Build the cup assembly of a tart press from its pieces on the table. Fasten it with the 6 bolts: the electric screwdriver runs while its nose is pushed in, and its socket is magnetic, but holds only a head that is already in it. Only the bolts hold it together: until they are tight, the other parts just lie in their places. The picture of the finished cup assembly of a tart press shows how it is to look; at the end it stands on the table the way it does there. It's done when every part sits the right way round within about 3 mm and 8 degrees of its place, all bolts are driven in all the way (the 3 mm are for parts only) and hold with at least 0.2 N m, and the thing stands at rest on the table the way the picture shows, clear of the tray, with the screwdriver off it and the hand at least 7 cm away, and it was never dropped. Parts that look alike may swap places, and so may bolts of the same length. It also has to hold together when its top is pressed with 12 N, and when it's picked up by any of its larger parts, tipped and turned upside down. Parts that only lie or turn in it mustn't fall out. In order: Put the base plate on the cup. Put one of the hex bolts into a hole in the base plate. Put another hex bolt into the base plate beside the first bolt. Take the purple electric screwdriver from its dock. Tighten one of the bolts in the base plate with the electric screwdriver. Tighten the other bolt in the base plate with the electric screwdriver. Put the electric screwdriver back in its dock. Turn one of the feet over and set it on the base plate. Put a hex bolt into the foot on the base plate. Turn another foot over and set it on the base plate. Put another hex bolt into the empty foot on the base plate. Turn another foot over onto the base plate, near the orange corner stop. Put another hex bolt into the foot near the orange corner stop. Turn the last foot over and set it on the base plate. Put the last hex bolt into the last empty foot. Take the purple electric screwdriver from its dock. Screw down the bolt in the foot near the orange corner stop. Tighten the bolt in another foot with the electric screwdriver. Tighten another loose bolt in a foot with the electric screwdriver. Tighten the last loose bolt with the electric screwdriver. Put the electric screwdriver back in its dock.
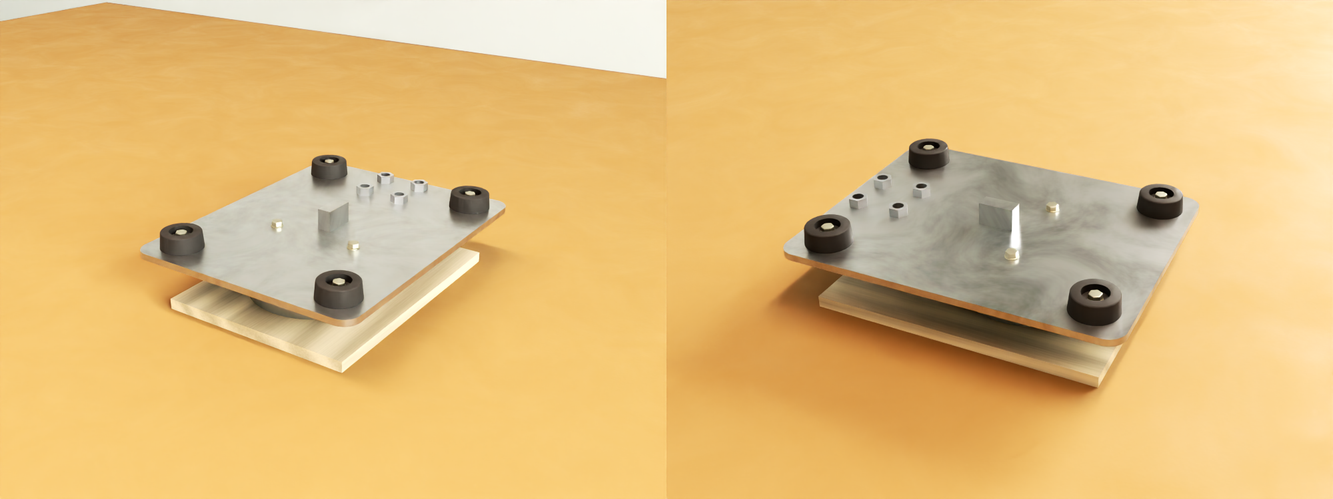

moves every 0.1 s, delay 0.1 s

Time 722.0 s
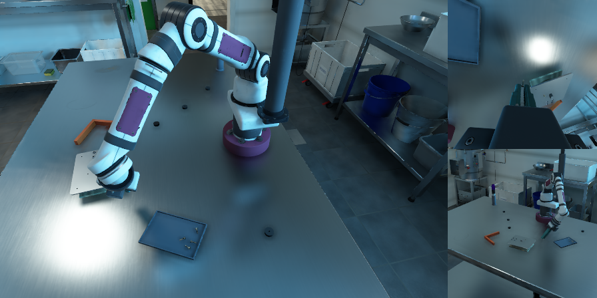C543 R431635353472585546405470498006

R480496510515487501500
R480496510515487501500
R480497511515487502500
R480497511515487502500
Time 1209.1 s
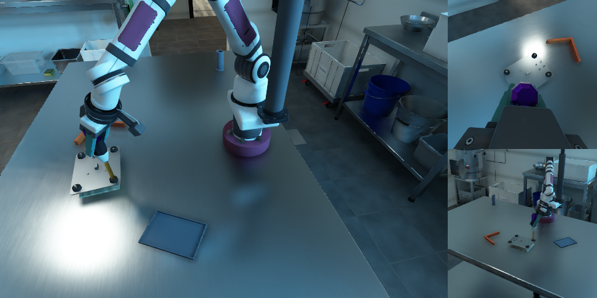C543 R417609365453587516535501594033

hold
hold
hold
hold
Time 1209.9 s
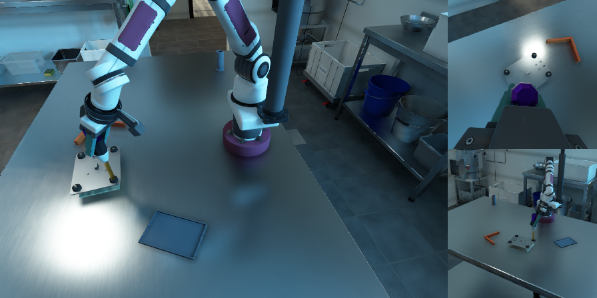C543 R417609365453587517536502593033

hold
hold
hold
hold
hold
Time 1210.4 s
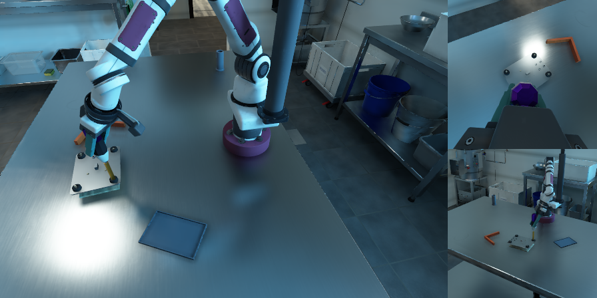C543 R417609365453587517536502593033

hold
hold
hold
hold
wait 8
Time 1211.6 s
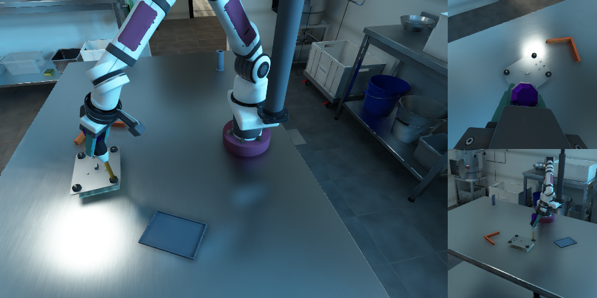C543 R417609365453587517536502593033

hold
hold
hold
hold
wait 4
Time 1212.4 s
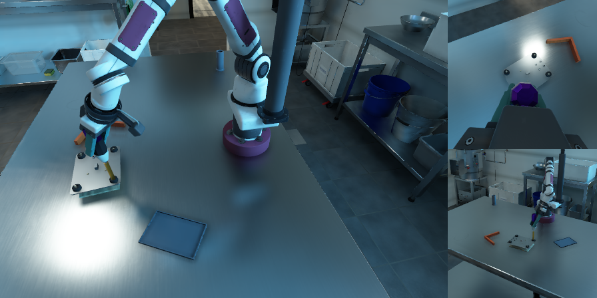C543 R417609365453587517536502593033

hold
hold
hold
hold
hold
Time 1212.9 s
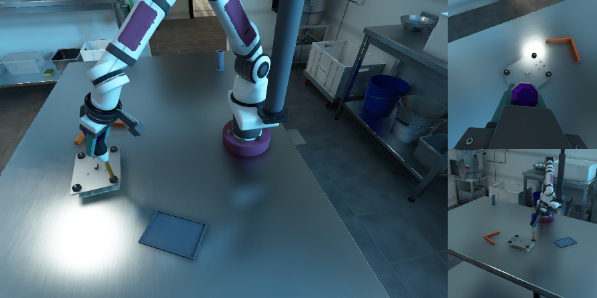C543 R417609365453587517536502593033

R500502501
R500500501
R500498500
R500496500
R500494500
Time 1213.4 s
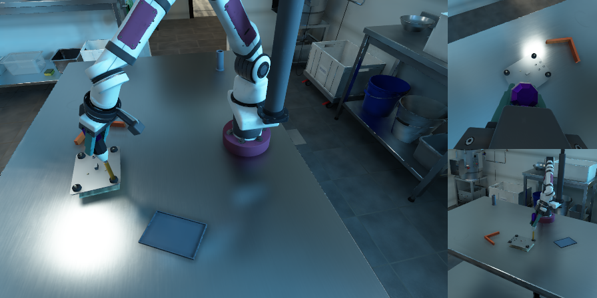C543 R417608365453587517536502593033

R500492500
R500491500
R498492500
R492492499
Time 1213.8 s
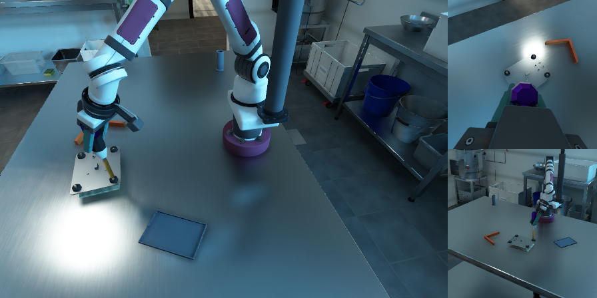C543 R416606365453587517536502593033

R484491497
R474491495
R465491492
R459494491
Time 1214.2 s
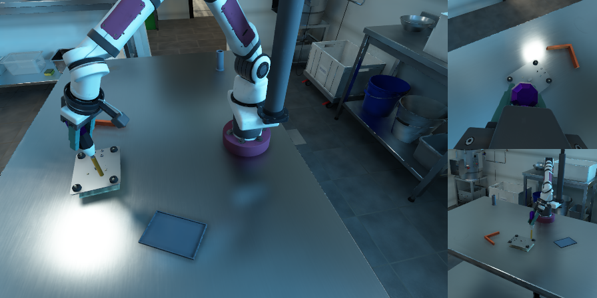C543 R408602364454587517537501593033

R457497490
R463500492
R471502493
R481502495
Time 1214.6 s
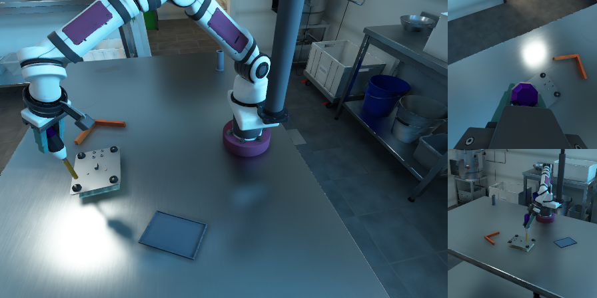C543 R393602360454587517537501593033

R490502497
R497501499
hold
hold
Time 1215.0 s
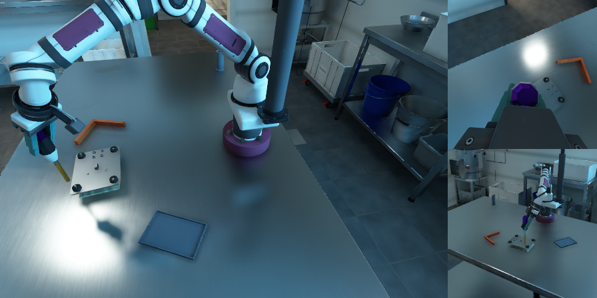C543 R389603359453587517536502593033

hold
hold
hold
R500500500
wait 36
R503499499
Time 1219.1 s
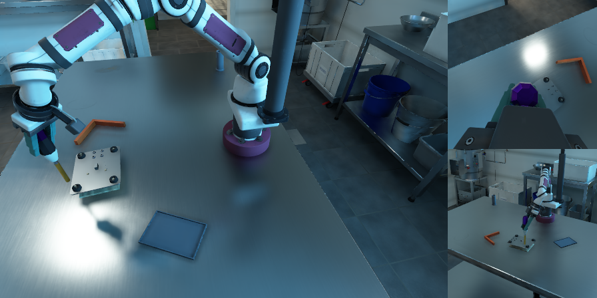C543 R389603359453587517536502593033

R506500497
R509502496
R510503496
R508503497
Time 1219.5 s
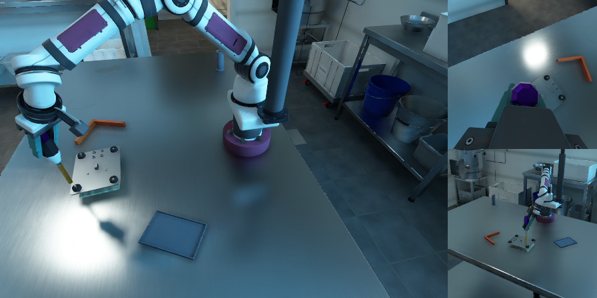C543 R391604358453587517536502593033

hold
hold
R501500500
hold
hold
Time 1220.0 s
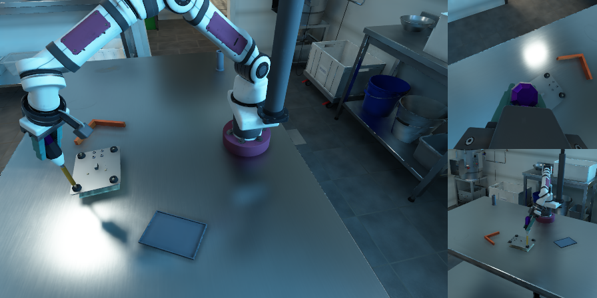C543 R393605357453587517536502593033

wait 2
R500500500
R500501500
R500502500
R500502500
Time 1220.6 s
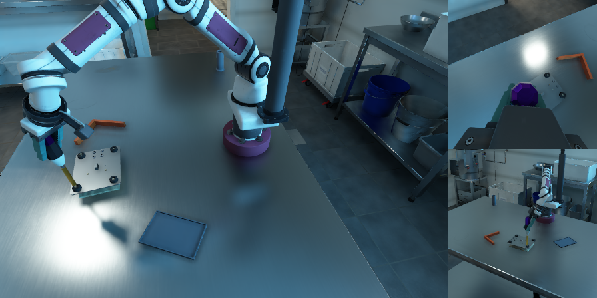C543 R393605357453587517536502593033

R500502500
hold
R500501499
hold
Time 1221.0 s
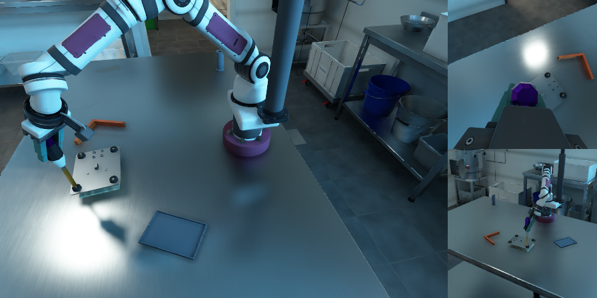C543 R393606357453587517536502593033

R500501499
hold
R500502499
hold
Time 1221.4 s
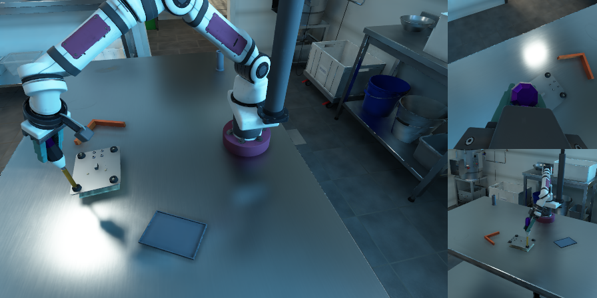C543 R393606357453587517536501593033

hold
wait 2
R499501500
R499500500
R499499500
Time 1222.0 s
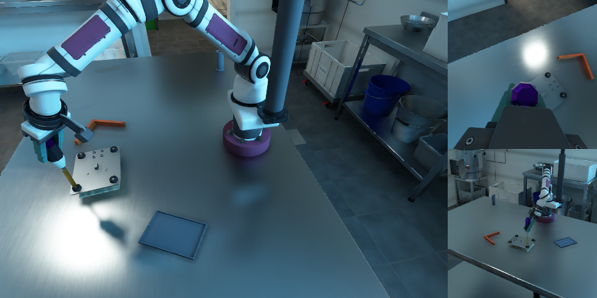C543 R393607357453587517536501593033

R499500499
R500500499
hold
R501498500
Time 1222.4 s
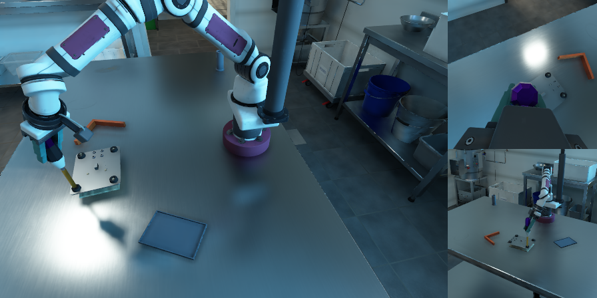C543 R393607357453587517536501593033

R501498501
R501498502
R500499502
R499499500
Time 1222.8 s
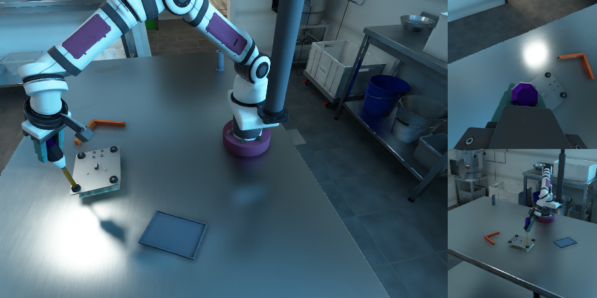C543 R393606357453587517536502593033

hold
R499499499
hold
R501499499
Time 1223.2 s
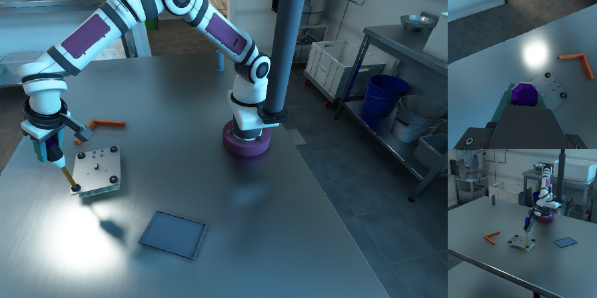C543 R393606357453587517536502593033

hold
R501499499
R501499500
hold
R500499501
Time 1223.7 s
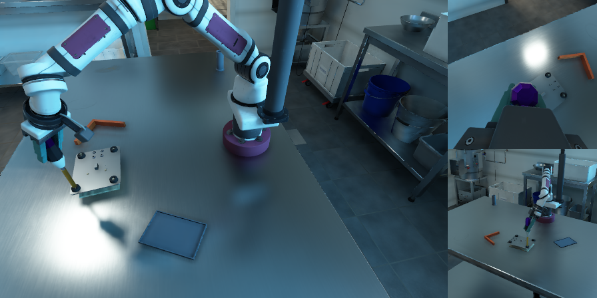C543 R393606357453587517536502593033

hold
hold
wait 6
R500500500
R500502500
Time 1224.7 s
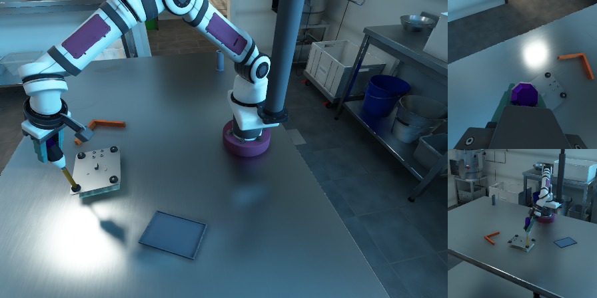C543 R393606357453587517536502593033

R500503500
R500504500
R500504500
R500504500
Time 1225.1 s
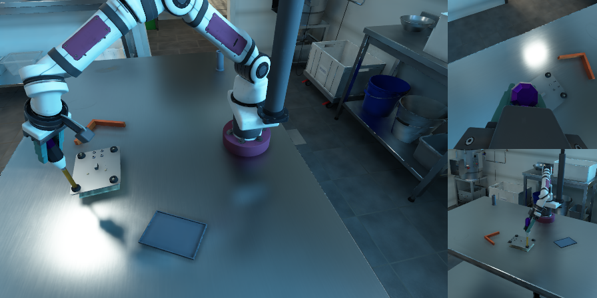C543 R393607357453587517536502593033

hold
hold
R500503500
hold
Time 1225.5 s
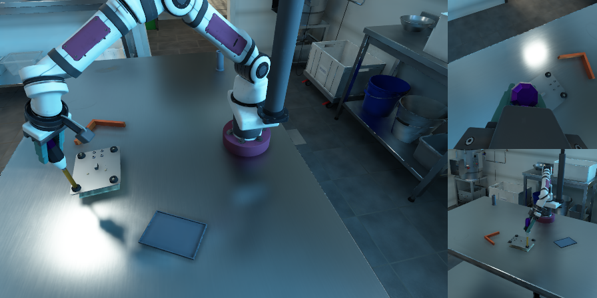C543 R393607357453587517536501593033

hold
hold
hold
R500501500
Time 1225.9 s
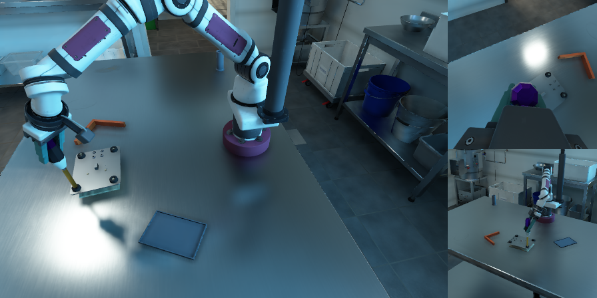C543 R393608357453587517536501593033

R499500500
R499499500
R499499500
hold
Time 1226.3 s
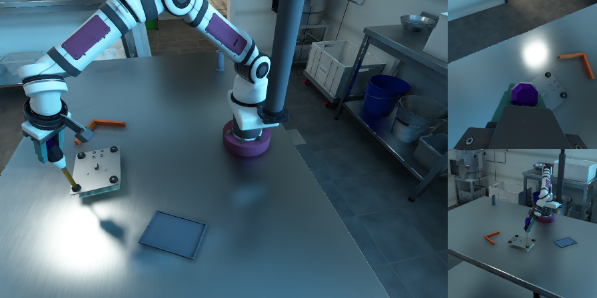C543 R393607357453587517536501593033

R500500500
hold
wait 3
R499500500
R499499500
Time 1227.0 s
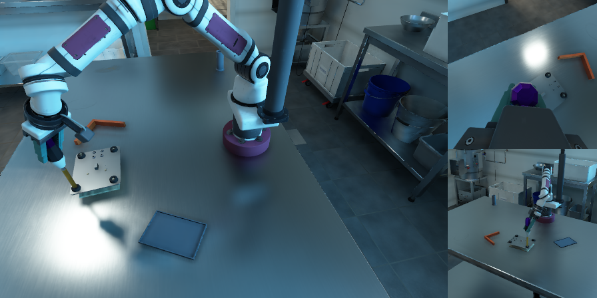C543 R393607357453587517536502593033

R499499499
R500499499
R502499499
R502499500
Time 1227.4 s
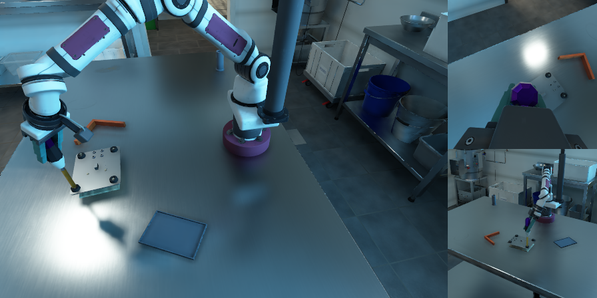C543 R392607357453587517536502593033

R501499501
hold
R500499501
R499499501
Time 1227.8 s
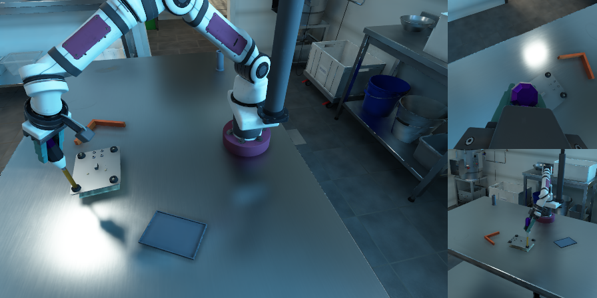C543 R393607357453587517536502593033

R499499500
R499499499
hold
R500498499
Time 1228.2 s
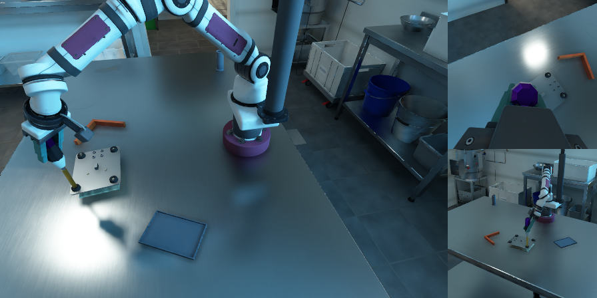C543 R393607357453587517536502593033

hold
R501499500
hold
R501499500
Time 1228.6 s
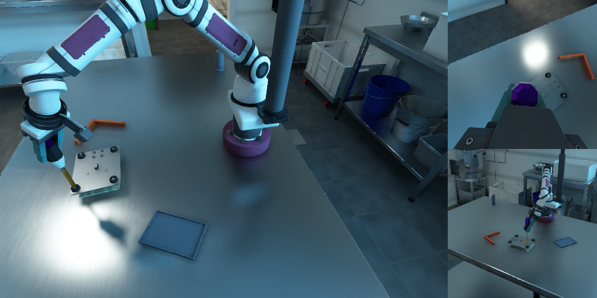C543 R393607357453587517536502593033

hold
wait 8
R500500500
R500501500
R500502500
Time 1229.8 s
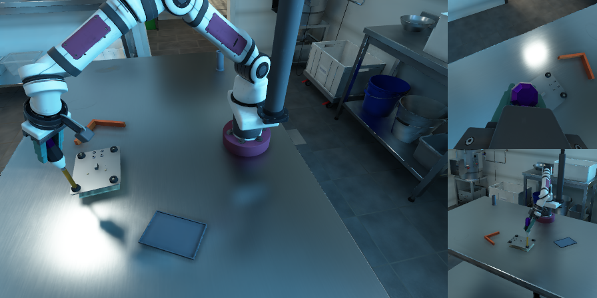C543 R393607357453587517536502593033

R500503500
R499504500
R499504500
hold
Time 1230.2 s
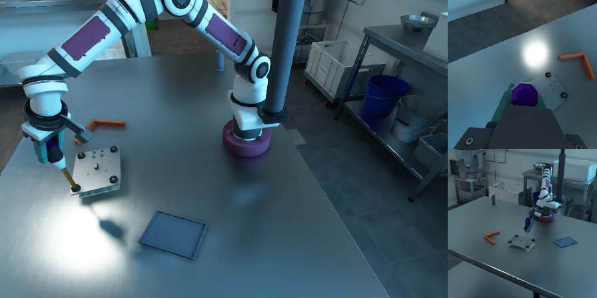C543 R393607357453587517536501593033

R500503500
hold
hold
hold
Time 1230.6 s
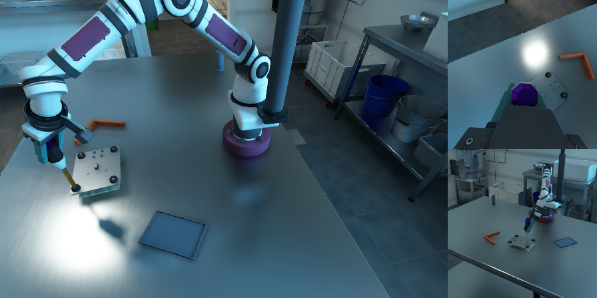C543 R393607357453587517536501593033

hold
hold
R500501501
R500500501
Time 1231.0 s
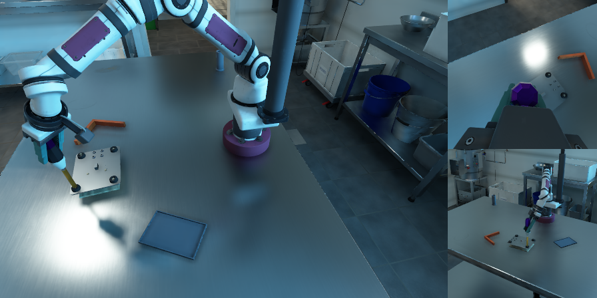C543 R393607357453587517536501593033

R500500500
R499500500
R499500500
hold
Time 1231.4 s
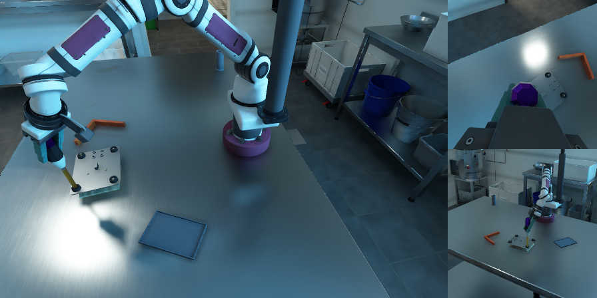C543 R393607357453587517536502593033

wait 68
R500500500
hold
R500499500
hold
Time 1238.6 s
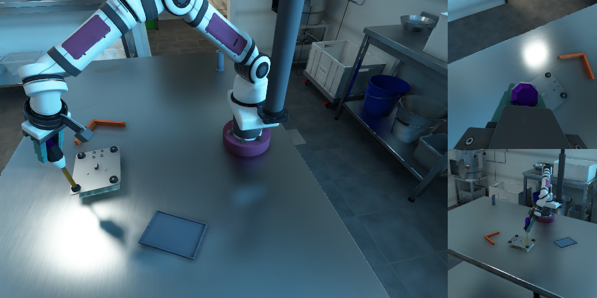C543 R393607357453587517536502593033

R501499500
hold
hold
R500500500
hold
hold
R500501500
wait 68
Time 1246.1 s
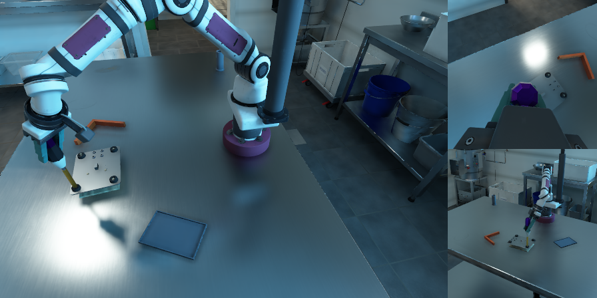C543 R393607357453587517536502593033

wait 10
R499500500
hold
R500500499
hold
R501500499
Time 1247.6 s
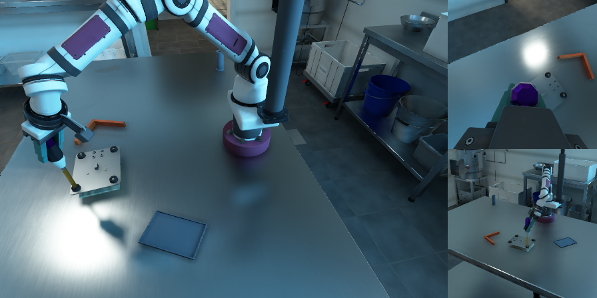C543 R393607357453587517536501593033

R501500501
hold
R501500502
R500500501
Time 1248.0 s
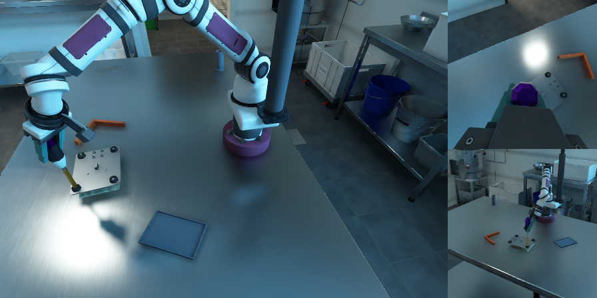C543 R393607357453587517536502593033

R499500501
R498500500
hold
R499500499
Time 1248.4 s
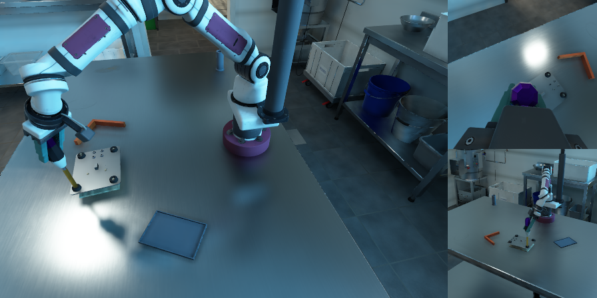C543 R393607357454587517536502593033

hold
R500500499
hold
R500500500
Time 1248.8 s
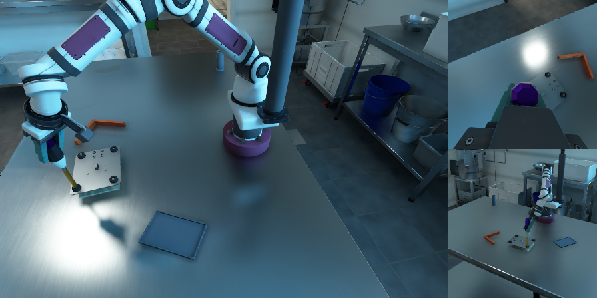C543 R393607357453587517536501593033

hold
R500500501
hold
R500500500
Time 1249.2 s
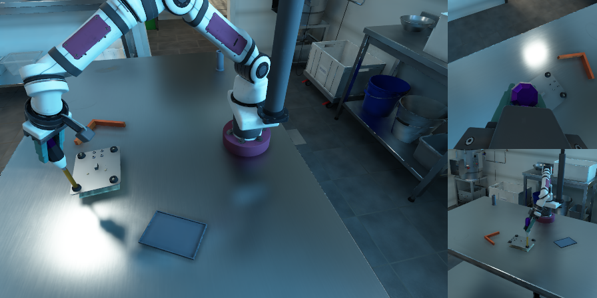C543 R393607357453587517536502593033

hold
hold
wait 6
R499502500
R499503500
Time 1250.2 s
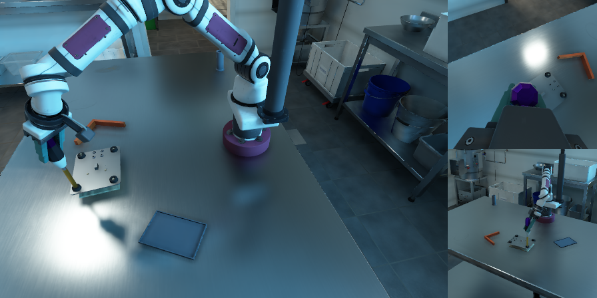C543 R393607357453587517536502593033

hold
R500502500
R500503500
hold
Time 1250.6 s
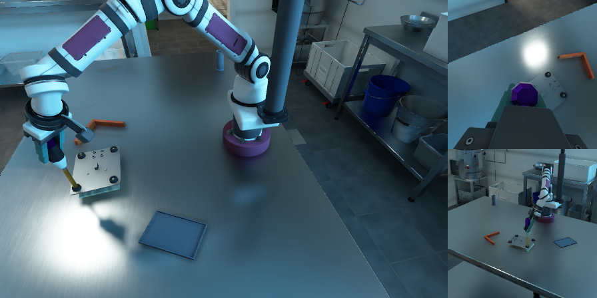C543 R393607357453587517536502593033

hold
hold
R500503500
hold
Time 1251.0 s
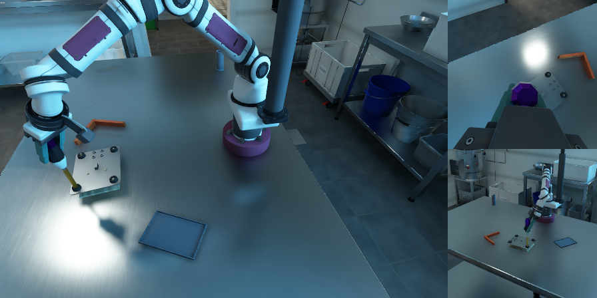C543 R393608357453587517536502593033

hold
R499503501
hold
R500503500
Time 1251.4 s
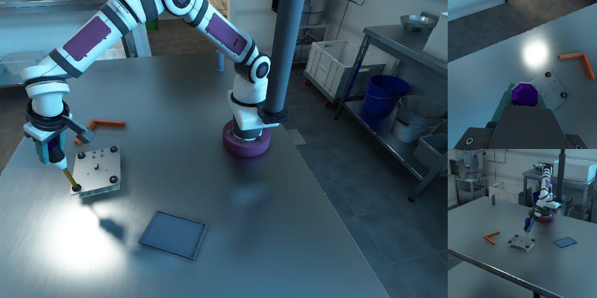C543 R393608357453587517536502593033

R500503500
hold
hold
hold
